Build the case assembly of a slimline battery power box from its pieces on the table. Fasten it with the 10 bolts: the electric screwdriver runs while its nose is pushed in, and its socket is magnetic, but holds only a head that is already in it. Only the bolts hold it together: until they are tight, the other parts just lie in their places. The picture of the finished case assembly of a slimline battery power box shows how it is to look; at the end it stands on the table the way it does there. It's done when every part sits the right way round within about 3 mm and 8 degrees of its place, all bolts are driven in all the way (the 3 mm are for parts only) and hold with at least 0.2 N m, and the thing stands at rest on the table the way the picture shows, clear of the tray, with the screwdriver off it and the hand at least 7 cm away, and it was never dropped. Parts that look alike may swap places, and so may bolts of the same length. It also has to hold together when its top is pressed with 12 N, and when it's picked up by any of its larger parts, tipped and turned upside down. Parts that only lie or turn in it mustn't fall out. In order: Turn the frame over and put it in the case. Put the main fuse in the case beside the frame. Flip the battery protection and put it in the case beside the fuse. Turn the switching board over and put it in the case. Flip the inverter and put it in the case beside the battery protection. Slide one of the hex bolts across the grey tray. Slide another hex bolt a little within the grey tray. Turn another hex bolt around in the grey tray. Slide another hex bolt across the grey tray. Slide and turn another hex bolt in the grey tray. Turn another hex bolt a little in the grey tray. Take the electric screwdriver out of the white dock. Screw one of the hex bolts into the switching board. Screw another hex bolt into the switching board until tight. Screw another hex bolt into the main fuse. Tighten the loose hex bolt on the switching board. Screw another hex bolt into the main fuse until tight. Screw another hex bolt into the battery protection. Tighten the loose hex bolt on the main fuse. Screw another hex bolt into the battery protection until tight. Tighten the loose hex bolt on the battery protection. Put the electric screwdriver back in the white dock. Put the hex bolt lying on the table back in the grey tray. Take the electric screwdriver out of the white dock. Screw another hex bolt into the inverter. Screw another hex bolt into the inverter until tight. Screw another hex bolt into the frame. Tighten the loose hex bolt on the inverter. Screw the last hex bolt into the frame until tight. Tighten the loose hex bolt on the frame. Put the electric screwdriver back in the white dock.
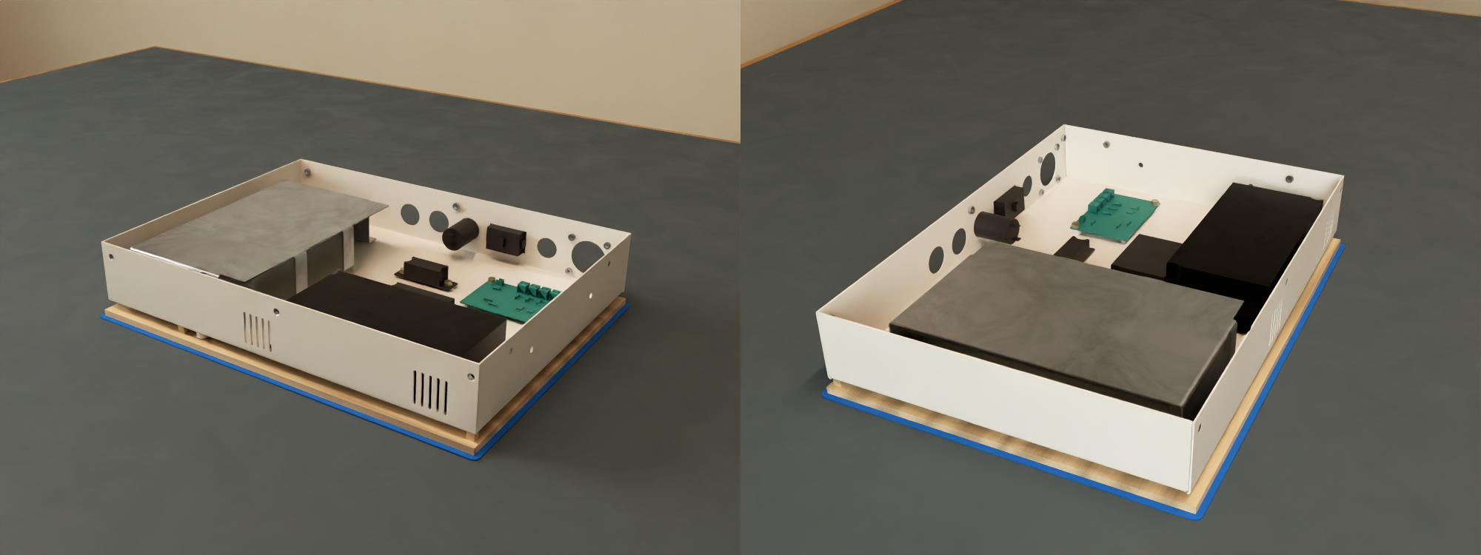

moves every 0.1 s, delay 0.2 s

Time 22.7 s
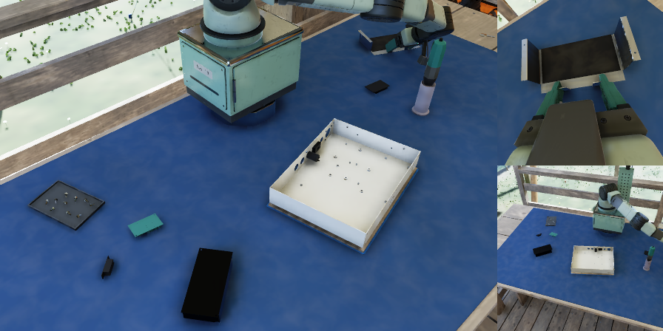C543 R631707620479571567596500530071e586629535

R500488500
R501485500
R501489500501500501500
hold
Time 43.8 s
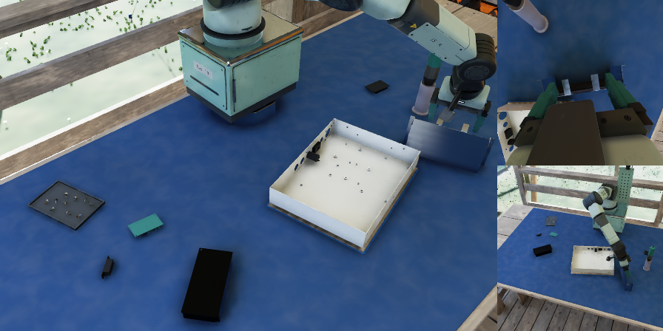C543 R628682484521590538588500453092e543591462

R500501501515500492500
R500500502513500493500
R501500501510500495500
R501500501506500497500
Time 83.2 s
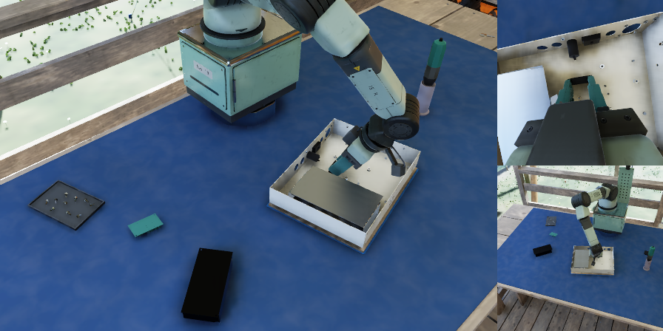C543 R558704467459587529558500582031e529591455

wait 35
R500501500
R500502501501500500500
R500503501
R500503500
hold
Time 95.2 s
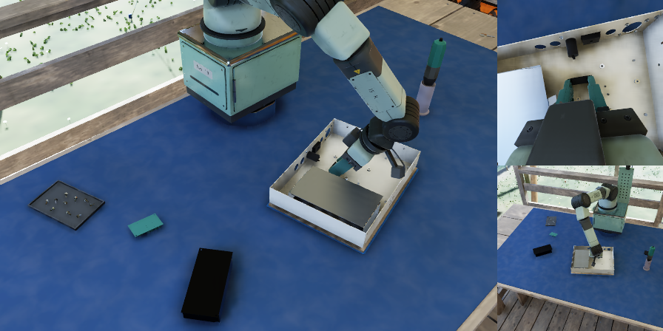C543 R558705468459586530558500582031e530592454

hold
hold
R503492498
R507482497499501499540
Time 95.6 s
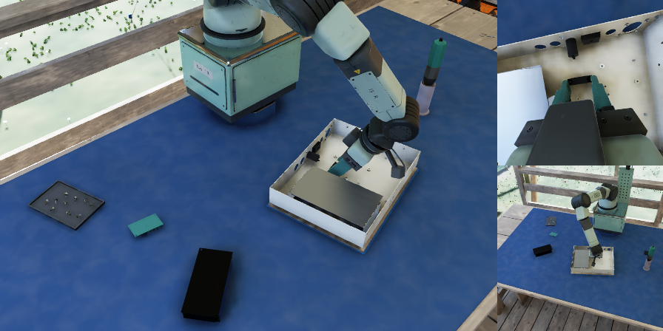C543 R558705468459586530558500582041e530592454

R512468500496502495540
R514459507494503491540
R523462517492504488534
R532474528490505487500
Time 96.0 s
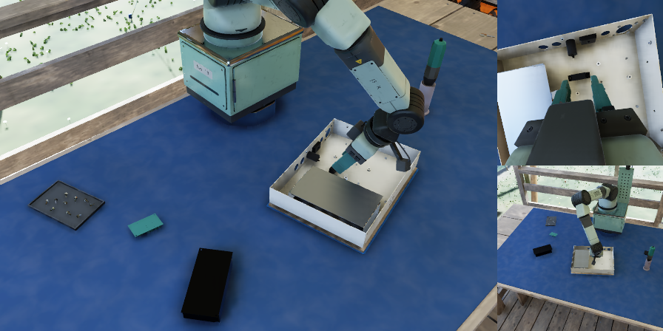C543 R561696468464589527559500581055e527581457

R537488535490505488500
R538497538491505489500
R537502541491505489500
R534503542491504489500e532485532
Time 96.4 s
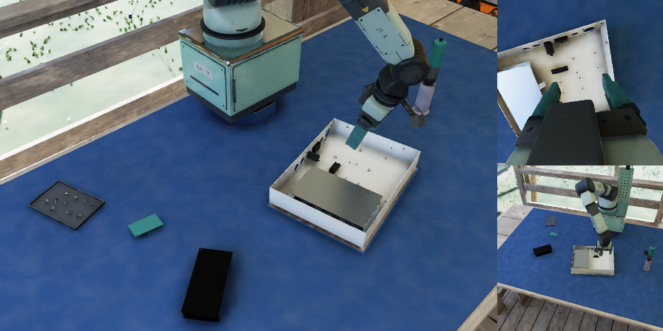C543 R575686480482597515565500576082e533568467

R530501543491504489500
R527499546490505490500
R525498549490505490500
R523499548490504490500
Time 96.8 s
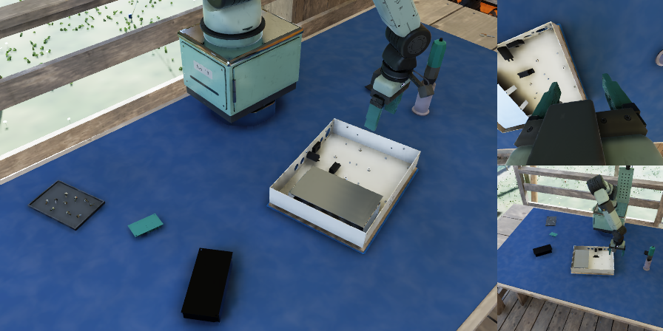C543 R589687498498600502569500572082e548561485

R518499548490504490500
R514499551490505490500
R511500550489505490500e517496576
R509500550489505490500
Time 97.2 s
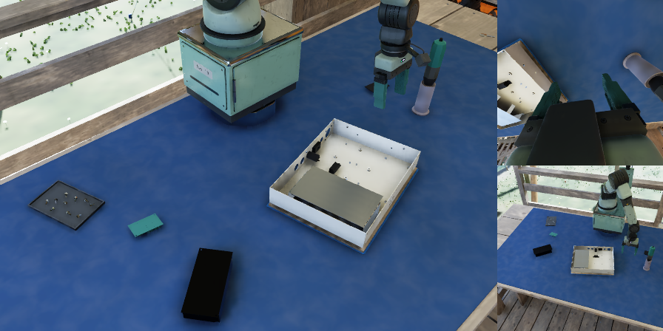C543 R598687519512598487574500568082e561554518

R507499550489505491500
R504498553489505491500
R501499554488505491500
R498501552488505491500
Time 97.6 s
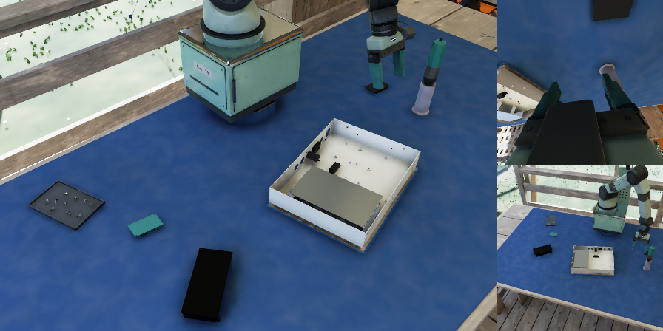C543 R601687540524593470578500562082e565556542

R496512545488505491500
R494525538487505491500
R496533524487504492500
R498534514489503493500
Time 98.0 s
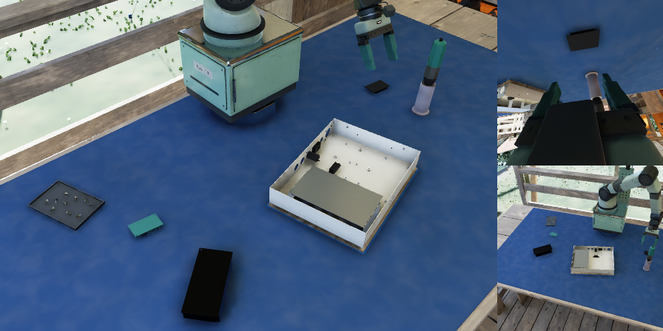C543 R600690561533582453583500556082e568568565

R501530505493503495500
R503523499496502497500
R503512497
R501505499
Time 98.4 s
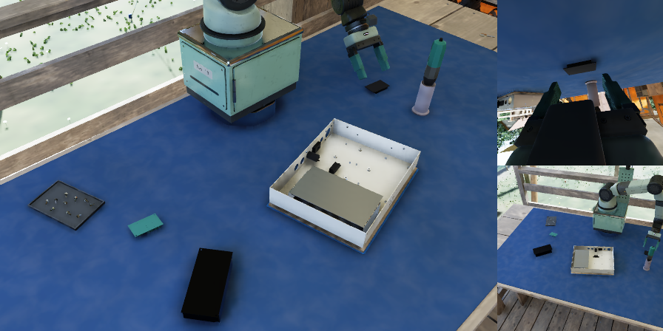C543 R600703566536571440586500552082e571584577

hold
R500500500
hold
hold
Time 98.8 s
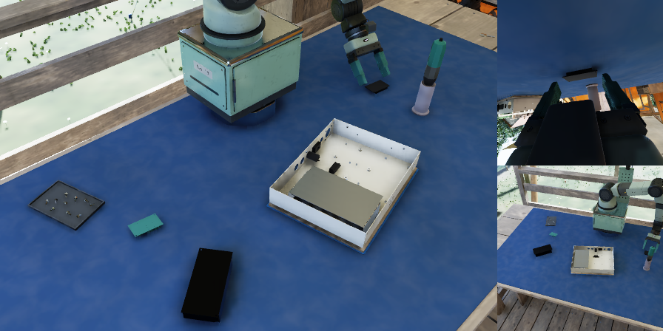C543 R600705565537571440585500552082e571586578

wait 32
R501501499500499500500
R504506497500497500500
R505509495500496500500
R504507496
R503504498
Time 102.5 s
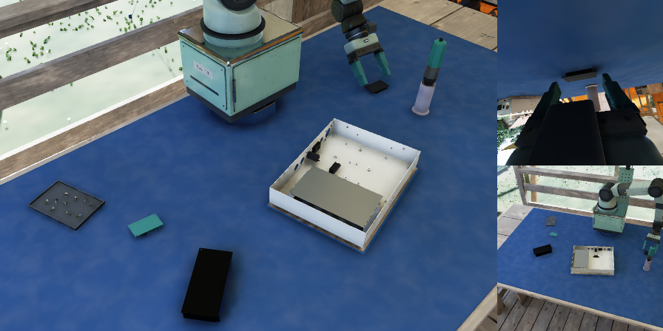C543 R601707564538571441584500554082e572587577

R502502499
hold
R499500500500500500460
R500500500500500500460
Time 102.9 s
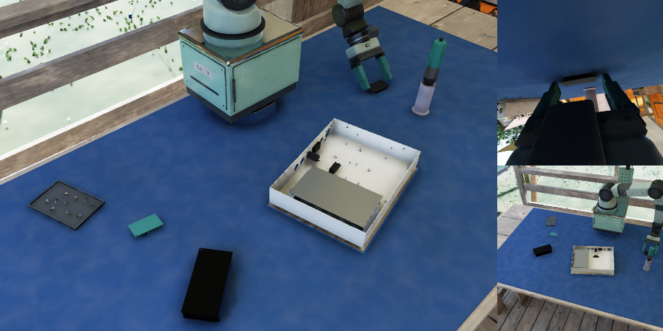C543 R602708563539571441583500555082e572588577

R500500500500500500460
hold
R500500500500500500460
R500500500500500500490
R500500500500500500490
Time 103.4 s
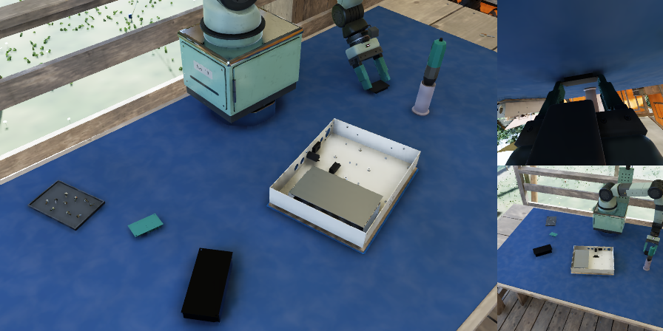C543 R602708563539571441583500555065e572588577

R500498500500500500490
R500495500
R500490500
R500486500
R500488500
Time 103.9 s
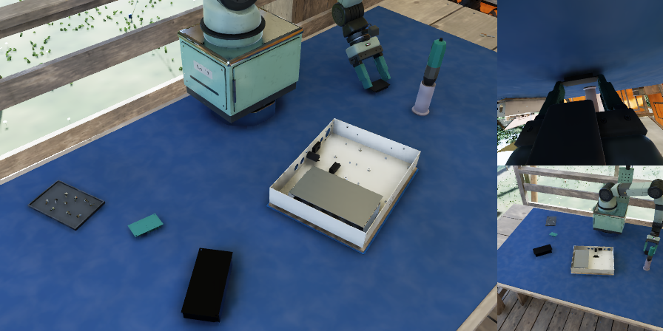C543 R602706563539571441583500555065e572586577

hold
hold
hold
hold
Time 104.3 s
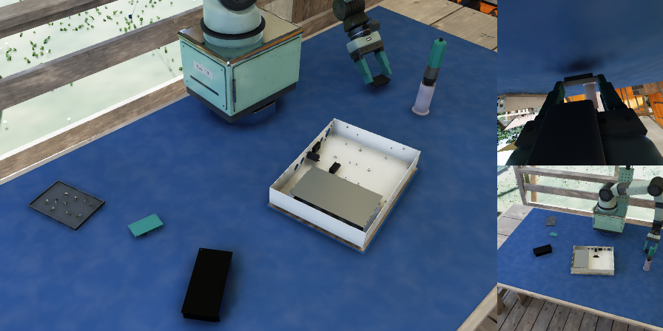C543 R602703563539571441583500555065e571583576

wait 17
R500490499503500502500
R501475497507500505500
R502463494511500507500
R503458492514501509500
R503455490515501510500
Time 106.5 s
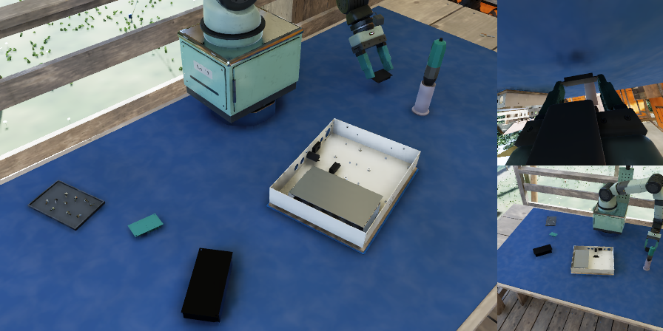C543 R603694562535578448583500555066e569572568

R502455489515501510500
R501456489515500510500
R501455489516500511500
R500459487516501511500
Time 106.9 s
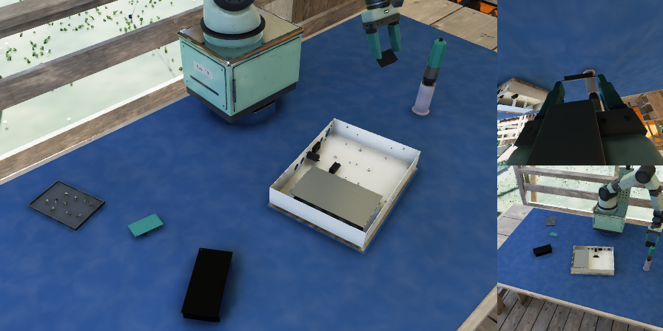C543 R603675558523591466584499555065e561553546

R500464484516501510500
R500474474516501510500
R499486463516500511500
R498496455516500511500
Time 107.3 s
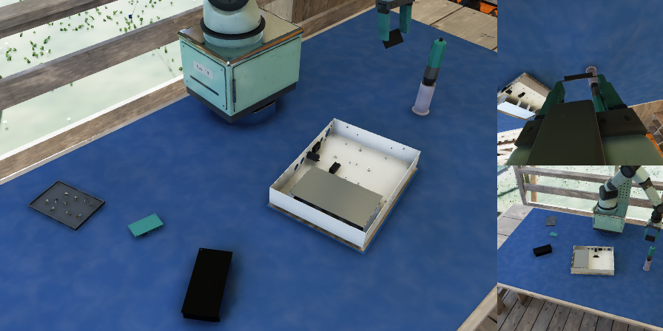C543 R603660550508599488584499554065e551544524

R497502453516501510500
R496511460515501510500
R497521466515500510500
R498531477515500510500
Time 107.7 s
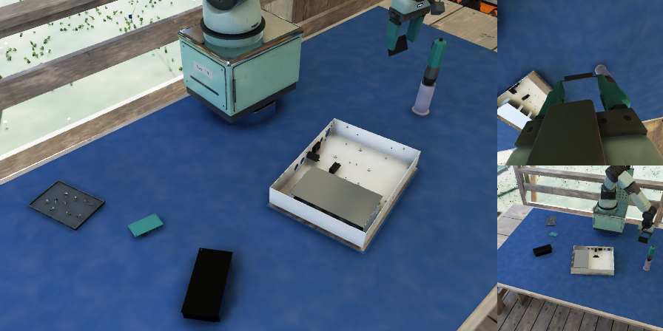C543 R602661532493599511585500553065e548551499

R498538485515500510500
R498544490515500510500
R499548492516501509500
R498547495515501509500
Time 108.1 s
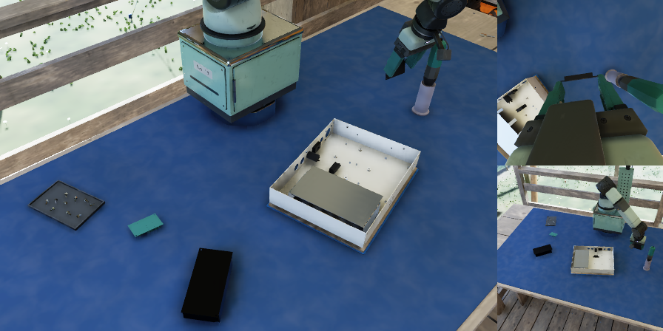C543 R601676524479592534585500553065e554572482

R497547495514501509500
R497541496512500507500
R497535495510500506500
R498529496507500505500
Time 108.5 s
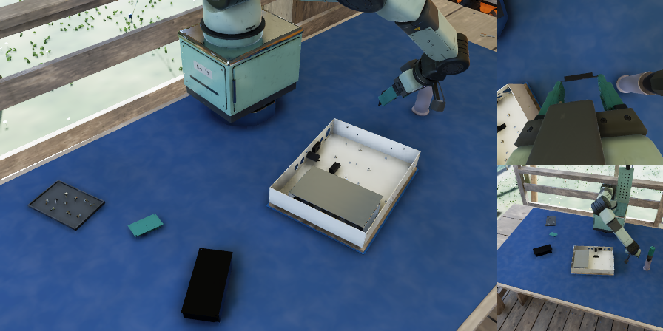C543 R600695522468579552585500552065e559597473

R500522498504501503500
R500513500502500501500
hold
hold
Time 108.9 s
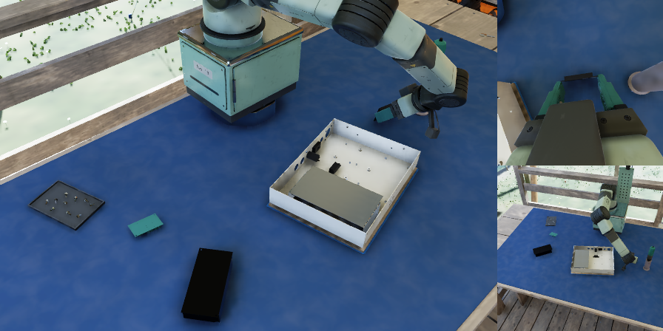C543 R600705521464573558585500552065e560609472

R500500500
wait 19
R500499500499500500500
R500495500497500498500
R501491500494500496500
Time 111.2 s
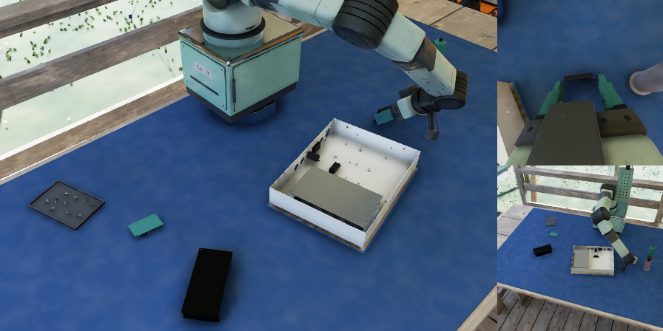C543 R600705521465574558585500552065e560609472

R502491498492500495500
R502496498492499496500
R501504499495499497500
R500509499497500499500
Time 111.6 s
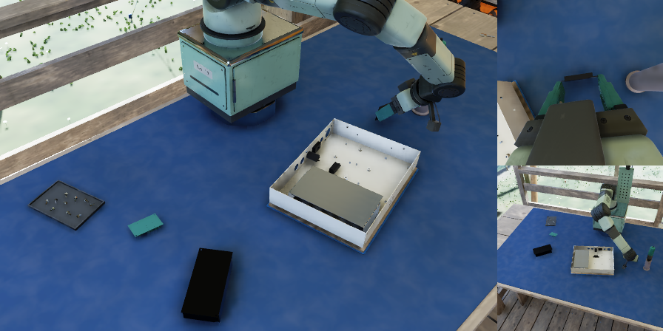C543 R601702521469581550585500553065e560601473

hold
hold
hold
hold
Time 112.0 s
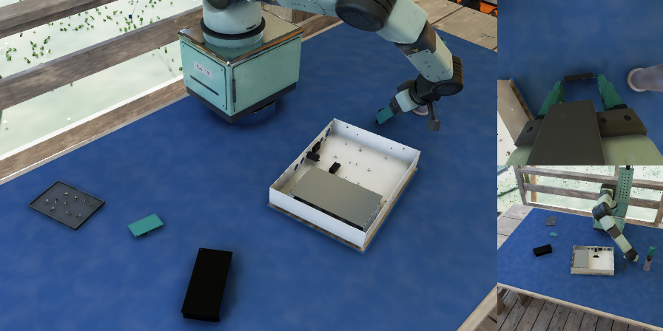C543 R601704520470583547585501553065e561601474

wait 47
R500501500500500499500
R500502501498500498500
R500502500496500498500
R500502500
R500502500498500499500
hold
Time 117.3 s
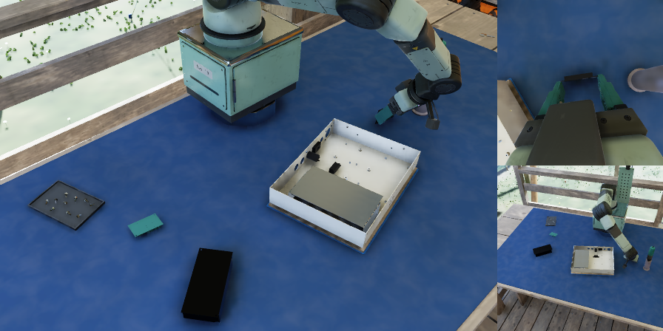C543 R601705520472585544585501553065e561599475

R500501500500500500500
hold
hold
hold
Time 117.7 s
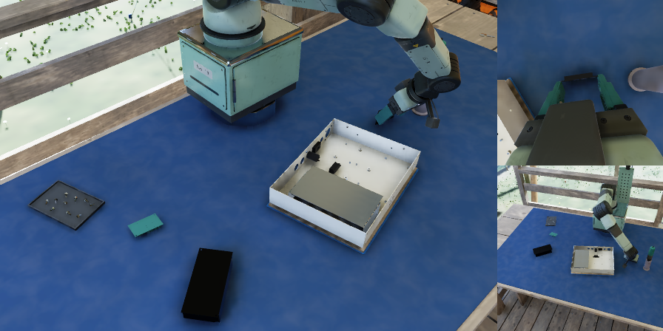C543 R601705520472585544585501553065e561599475

hold
R500501501500500500517
hold
hold
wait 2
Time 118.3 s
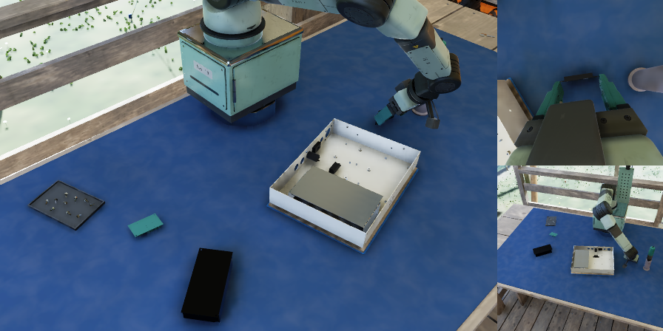C543 R601706521472585544585501553082e561599475

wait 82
Re496507493
Re491514487
Re489518485
R500500500499500500500e489518486
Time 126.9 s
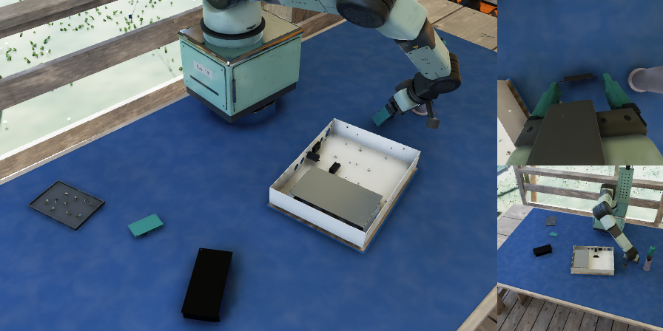C543 R600706521472585544585501553082e560602472

R500499500495500497500
R500499501490500493500
R500498501486500491500
R499498501484500491500
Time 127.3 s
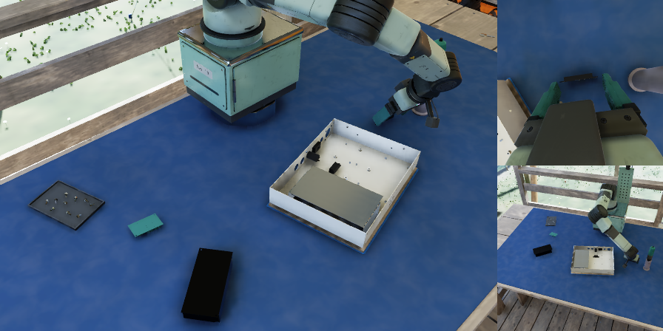C543 R601705521474588540585501553082e558602470

R499499502484500490500
R498499503484500490500e513463532
R498499502484500490500
R499499502483500490500
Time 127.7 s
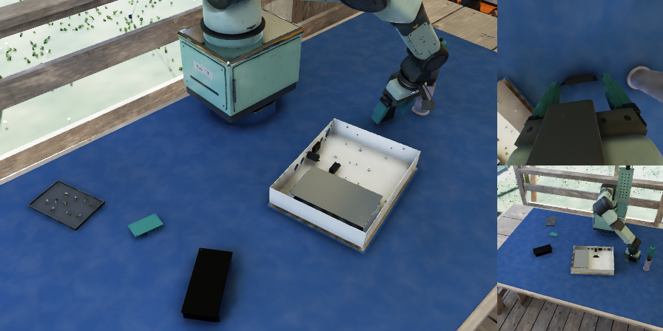C543 R600705521488598518585501552082e562586481

R499499502483500490500
R498498503484501490500e516475560
R498498503484501490500
R499499502483501490500
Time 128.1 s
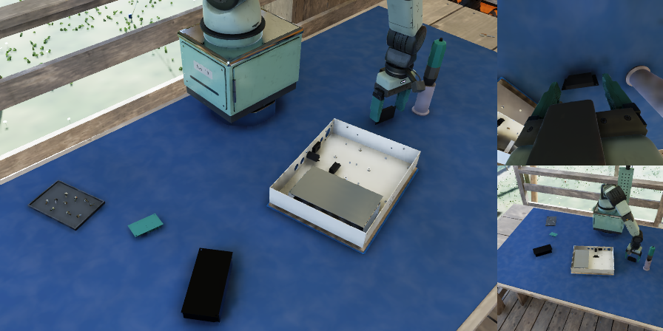C543 R599705522502600494585501552082e570573504

R499500503483500490500
R499501503484500490500
R499501503484500490500
R499500503483501490500
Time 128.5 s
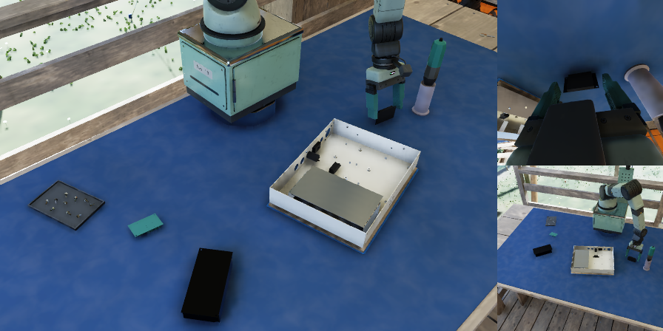C543 R599705524516594471586501552082e574572522

R499500503483501489500
R499501503483500489500
R498501502484500490500
R499501503484500490500
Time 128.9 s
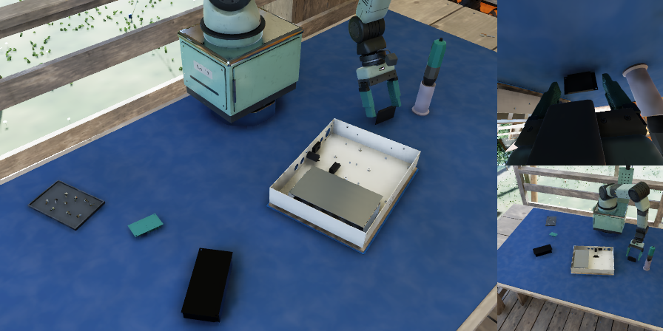C543 R598705525530581450586500551082e579579535

R499501502484500491500
R499501502485500491500
R499501501487500492500
R499502500489501494500
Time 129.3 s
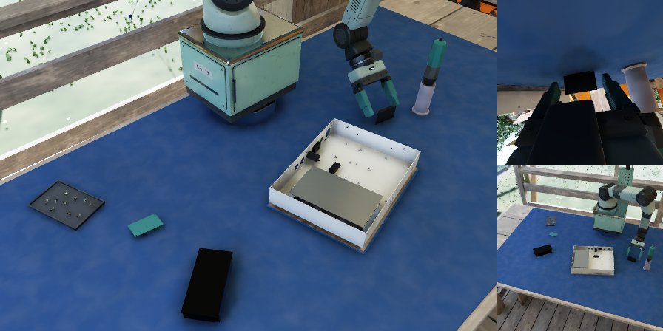C543 R598705526540563433586500551082e582590549

R500501500493501496500
hold
R500500500
hold
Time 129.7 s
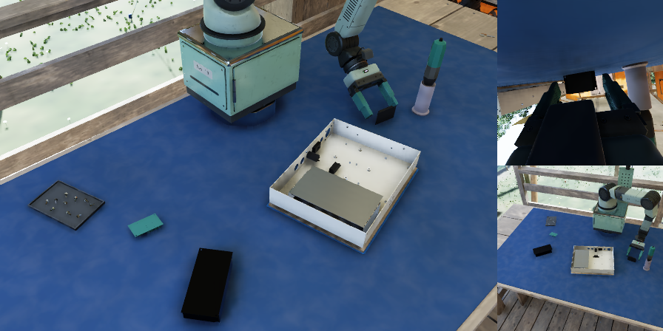C543 R598705526544550425586500550082e583597555

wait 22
R501502497
R502503495
hold
R500501499
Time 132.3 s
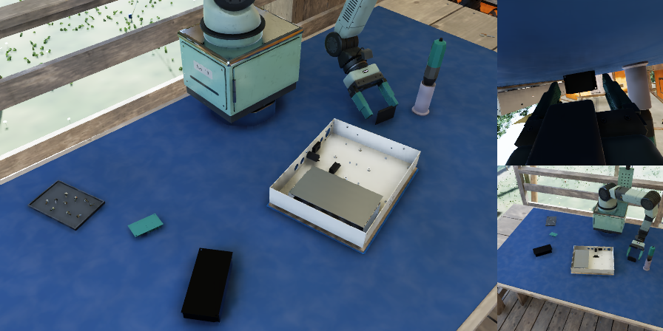C543 R598706525544550425586500550082e583597555

R500500500500500500460
R500500500500500500460
R500500500500500500460
R500500500500500500460
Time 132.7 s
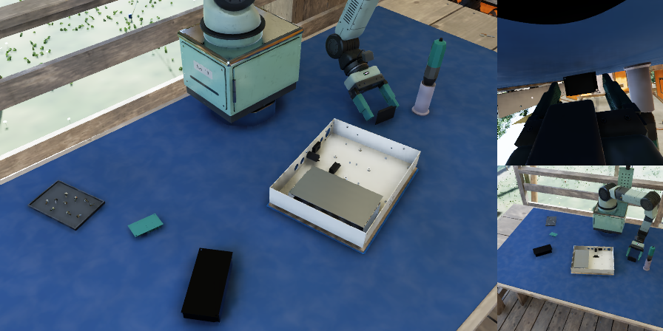C543 R598706525544550425586500550074e583597555

R500500500500500500460
R500500500500500500460
R500500500500500500490
R500498500500500500490
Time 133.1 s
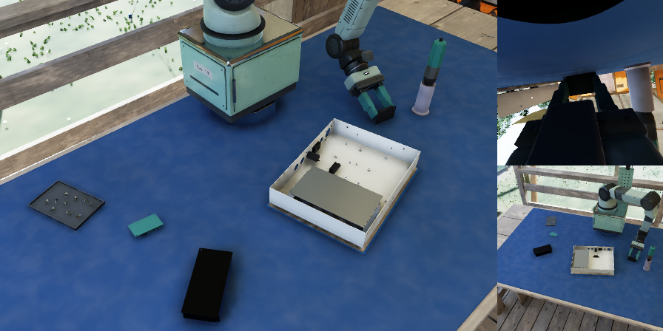C543 R598706525544550425586500550048e583597555

R499494500500500500490
R499488500
R500485499
R500490499
R500496500
